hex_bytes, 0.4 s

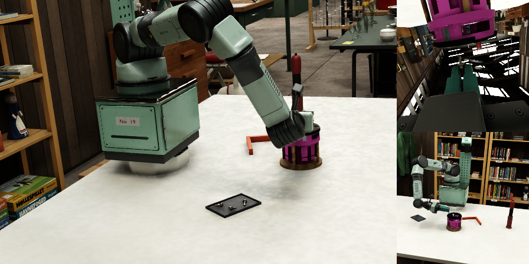R 240 448 1554, 30 13 94, -95 0 31, 8. Camera 603, -2 29 96, 100 8 0

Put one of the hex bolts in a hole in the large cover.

82480F809800800800FFF
